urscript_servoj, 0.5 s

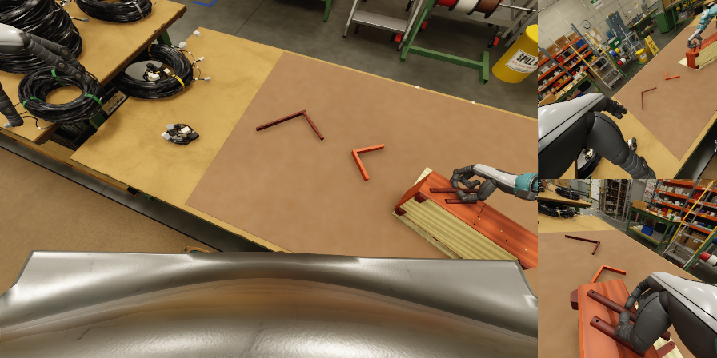R joints 11 46 6 47 85 -65 -43, 377 -527 926, -12 41 -91, 99 5 -11, 2, tips 18 34 107, 19 57 107, 7 45 63. L joints 18 63 14 116 91 -94 -5, 369 361 1268, -8 -12 -99, -82 58 0, 96, tips 15 12 123, 21 -106 124, 4 -106 125. Torso joints 504. Base. Camera 84 2 1542, 46 1 -89, 2 -100 0
servoj([0.1997, 0.8005, 0.1131, 0.8185, 1.4858, -1.1315, -0.7502]) # right
rq_move(249) # right
set_thumb([0.018, 0.034, 0.107]) # right
set_index([0.019, 0.057, 0.107]) # right
set_middle([0.007, 0.045, 0.063]) # right
servoj([0.3225, 1.0947, 0.2418, 2.0241, 1.5828, -1.6361, -0.0877]) # left
rq_move(0) # left
set_thumb([0.015, 0.012, 0.123]) # left
set_index([0.021, -0.106, 0.124]) # left
set_middle([0.004, -0.106, 0.125]) # left
set_torso([0.504])
set_base([0.000, 0.000, 0.0000])

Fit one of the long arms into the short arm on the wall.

servoj([0.2013, 0.7995, 0.1120, 0.8156, 1.4850, -1.1314, -0.7510]) # right
rq_move(239) # right
set_thumb([0.018, 0.030, 0.106]) # right
set_index([0.019, 0.059, 0.107]) # right
set_middle([0.007, 0.044, 0.063]) # right
set_base([0.000, 0.000, 0.0001])
